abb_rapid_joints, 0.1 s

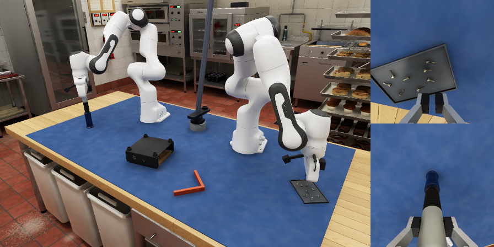R joints 20 -22 -60 153 -29 42 21, 379 -602 199, 0 0 -100, -61 -79 0, 30. L joints -3 25 -51 152 59 22 2, 220 717 54, 0 1 -100, -94 -34 -1, 8. Camera 1257 891 717, -72 -57 -40, -61 79 -3
T_ROB_R: MoveAbsJ [19.7,-22.3,-60.1,153.2,-29.2,42.1,21.4], vmax, fine, tool0;
T_ROB_R: g_MoveTo 30.1;
T_ROB_L: MoveAbsJ [-3.0,24.7,-50.9,151.5,58.8,22.3,2.2], vmax, fine, tool0;
T_ROB_L: g_MoveTo 8.1;

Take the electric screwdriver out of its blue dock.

T_ROB_R: MoveAbsJ [17.7,-25.2,-57.3,152.3,-29.8,46.0,22.1], vmax, fine, tool0;
T_ROB_R: g_MoveTo 0.0;
T_ROB_L: MoveAbsJ [-2.4,26.4,-51.7,151.2,61.7,23.2,13.0], vmax, fine, tool0;
T_ROB_L: g_MoveTo 9.0;
